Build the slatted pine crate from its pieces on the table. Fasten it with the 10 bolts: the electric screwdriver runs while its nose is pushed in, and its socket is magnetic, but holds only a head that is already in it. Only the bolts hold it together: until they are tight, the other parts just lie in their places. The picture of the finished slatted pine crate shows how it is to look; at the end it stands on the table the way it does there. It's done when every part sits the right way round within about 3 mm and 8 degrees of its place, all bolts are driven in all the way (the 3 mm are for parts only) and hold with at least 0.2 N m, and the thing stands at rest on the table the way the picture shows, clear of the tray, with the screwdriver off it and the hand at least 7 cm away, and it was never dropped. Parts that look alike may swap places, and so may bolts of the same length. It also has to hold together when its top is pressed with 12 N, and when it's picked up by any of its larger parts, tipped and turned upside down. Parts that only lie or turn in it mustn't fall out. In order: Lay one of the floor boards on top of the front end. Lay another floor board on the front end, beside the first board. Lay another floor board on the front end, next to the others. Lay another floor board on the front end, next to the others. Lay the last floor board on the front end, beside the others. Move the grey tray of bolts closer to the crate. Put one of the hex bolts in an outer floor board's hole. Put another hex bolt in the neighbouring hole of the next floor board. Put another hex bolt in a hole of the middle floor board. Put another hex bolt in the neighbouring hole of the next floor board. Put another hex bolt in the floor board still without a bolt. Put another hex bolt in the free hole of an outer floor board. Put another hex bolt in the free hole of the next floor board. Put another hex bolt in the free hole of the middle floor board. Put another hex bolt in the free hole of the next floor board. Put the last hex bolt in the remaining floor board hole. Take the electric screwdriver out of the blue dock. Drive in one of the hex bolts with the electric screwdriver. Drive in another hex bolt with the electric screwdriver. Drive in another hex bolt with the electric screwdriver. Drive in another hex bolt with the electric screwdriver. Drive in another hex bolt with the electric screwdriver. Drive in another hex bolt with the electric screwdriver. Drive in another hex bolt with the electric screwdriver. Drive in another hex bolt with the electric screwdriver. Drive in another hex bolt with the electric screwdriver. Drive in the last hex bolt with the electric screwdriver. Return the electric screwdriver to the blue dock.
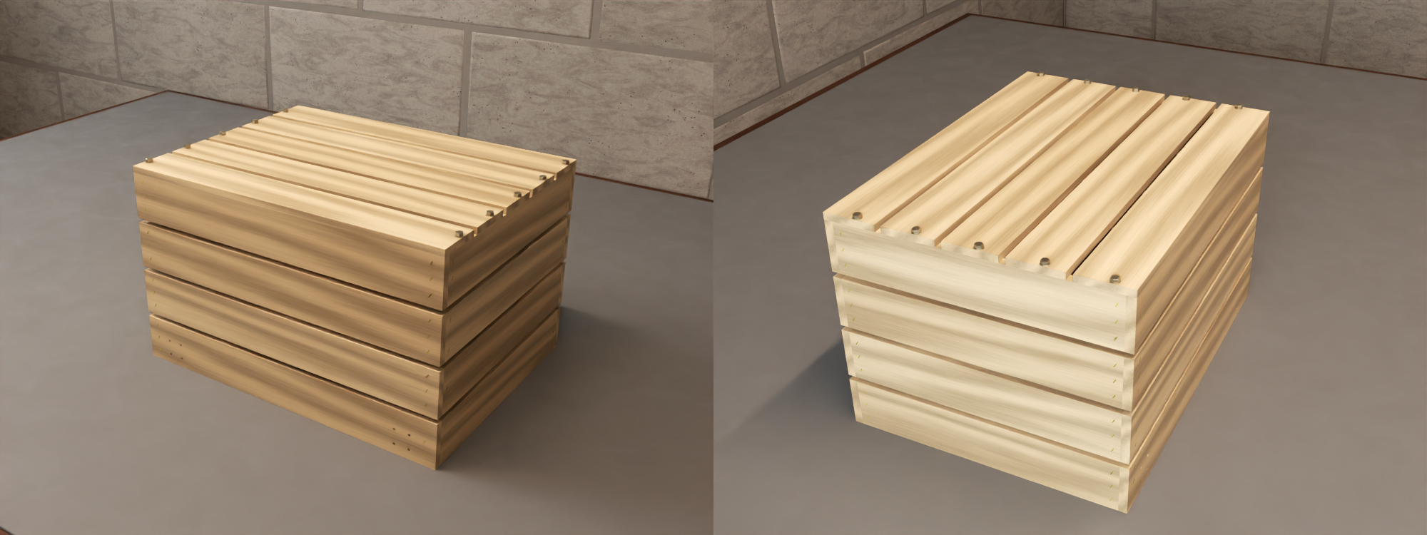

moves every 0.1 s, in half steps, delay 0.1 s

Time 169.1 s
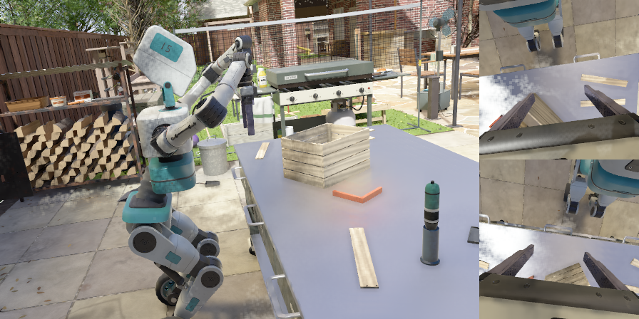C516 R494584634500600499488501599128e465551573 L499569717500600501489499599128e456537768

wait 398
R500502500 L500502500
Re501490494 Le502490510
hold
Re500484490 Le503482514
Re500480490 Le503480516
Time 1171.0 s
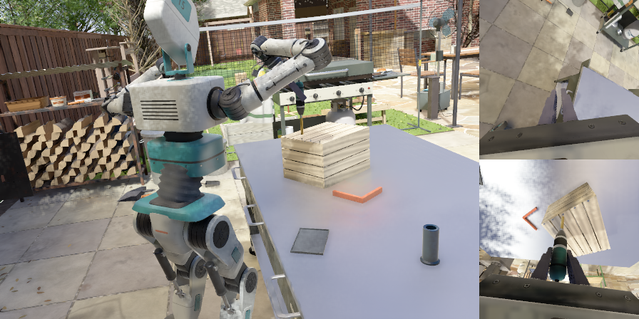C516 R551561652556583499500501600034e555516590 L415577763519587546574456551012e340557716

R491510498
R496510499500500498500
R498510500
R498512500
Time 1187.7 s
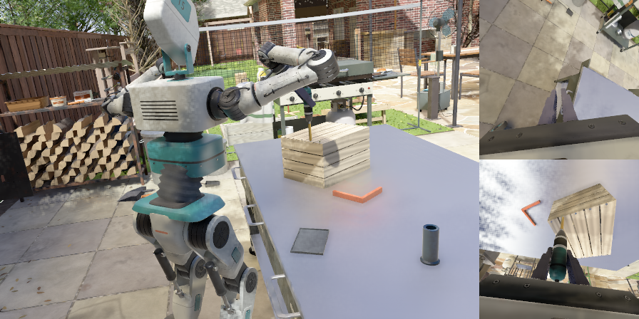C516 R557567643557581509483501599034e557524572 L415577763519587546574456551012e340557716

R500510500
hold
R502510500
R502512500
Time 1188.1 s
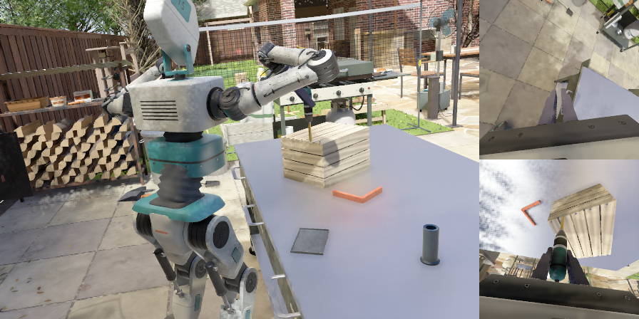C516 R557567643557581509483501599034e557524572 L415576763519587546574456551012e340557716

hold
hold
hold
hold
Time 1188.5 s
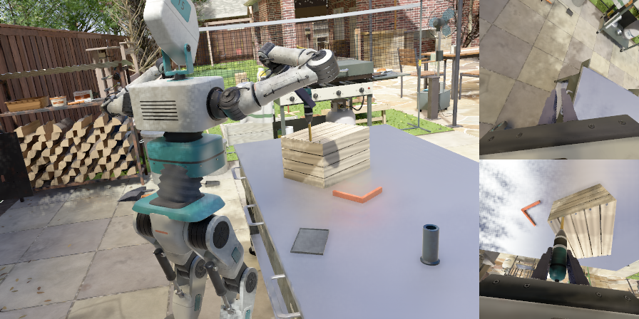C516 R558567643557582509483501599034e557525572 L415576763519586546574456551012e340557716

hold
hold
hold
R500512500
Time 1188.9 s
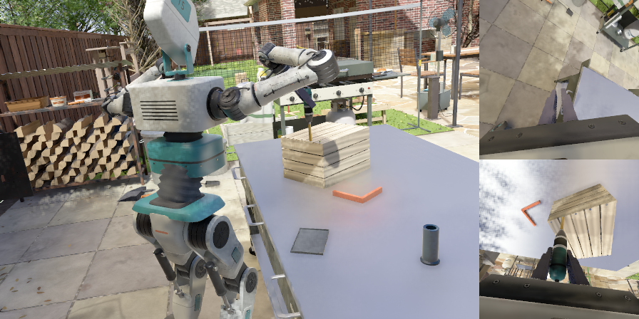C516 R558567643557582509483501599034e557525572 L415576763519587546574456551012e340557716

hold
hold
hold
hold
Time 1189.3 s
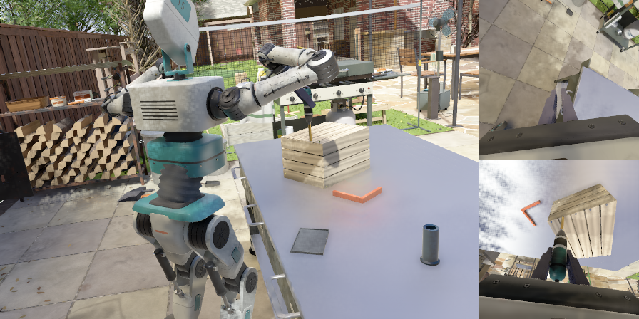C516 R557567643557581509483501599034e557525572 L415576763519586546574456551012e340557716

hold
hold
hold
hold
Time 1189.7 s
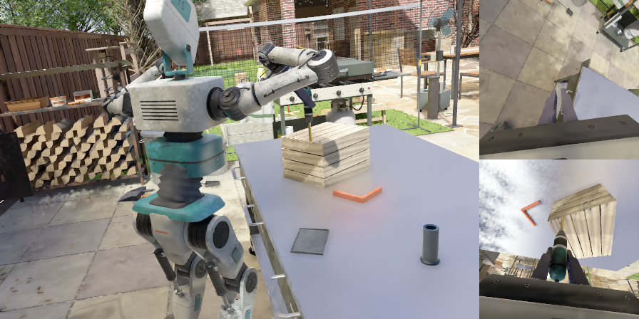C516 R557568643557581509483501599034e557525572 L415576763519587546574456551012e340557716

hold
hold
R500510500
hold
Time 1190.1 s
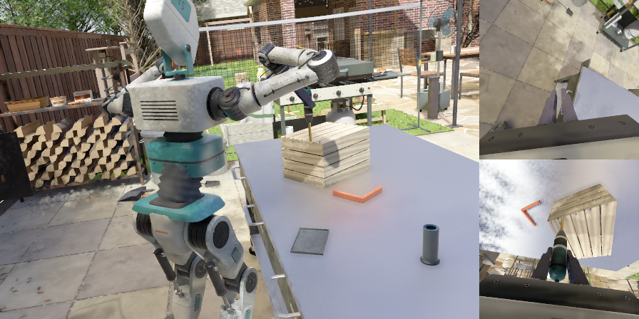C516 R557568643557582509483501599034e557525572 L415576763519587546574456551012e340557716

R500510500
hold
R502510500
hold
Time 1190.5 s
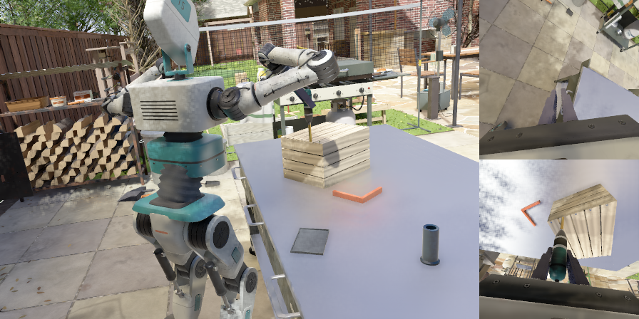C516 R557568643557581509483501599034e557525572 L415576763519587546574456551012e340557716

R500510500
hold
hold
hold
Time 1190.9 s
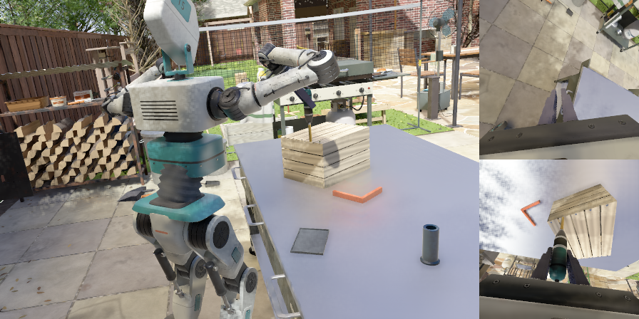C516 R557568643557581509483501599034e557525572 L415576763519586546574456551012e340557716

R502512500
hold
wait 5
Re522558524
hold
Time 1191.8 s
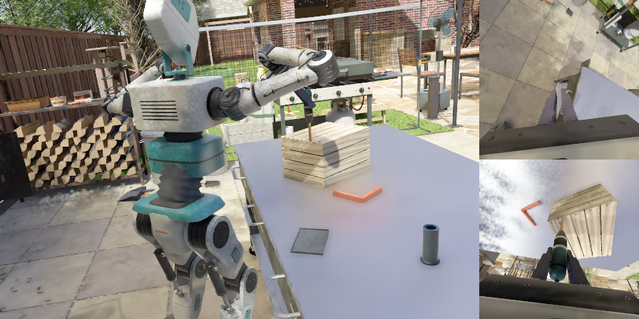C516 R558568643557582509483501599034e557525572 L415576763519587546574456551012e340557716

R502512498
hold
hold
hold
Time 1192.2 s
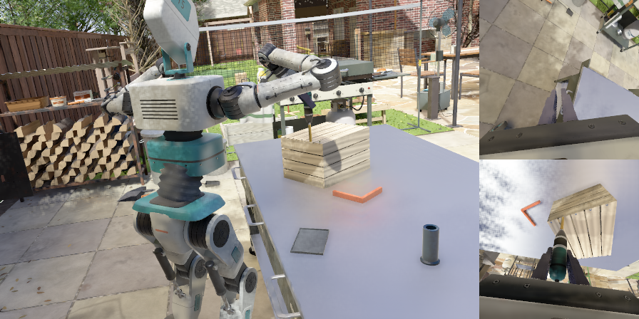C516 R557568642557581510483500599034e560532575 L415577763519587546574456551012e340556716

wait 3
R500502500
R500490500e495488497
R500482500
R500474500e493478495
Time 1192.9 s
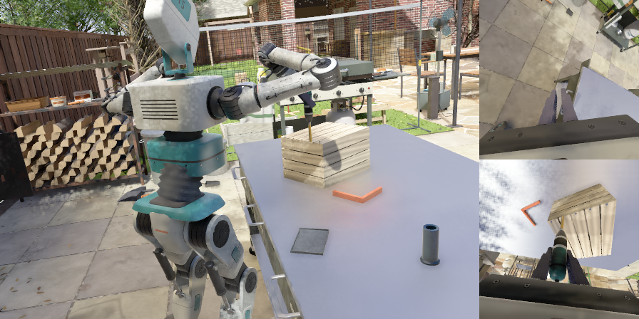C516 R558567643557582509483501599034e559531575 L415577763519587546574456551012e340557716

R502468498500490498500
R505474495502478498500e491496461
R508486492500470500500
R510494490500464500500
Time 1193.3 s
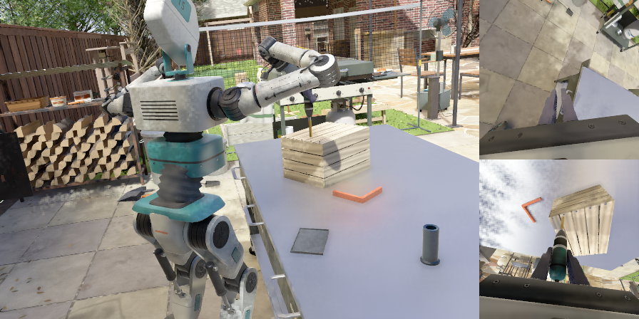C516 R558561642556582516472501596034e557529567 L415576763519587546574456551012e340556716

R510498492500460500500
R510498492500458500500
R510498490500460500500
R510498488500460500500
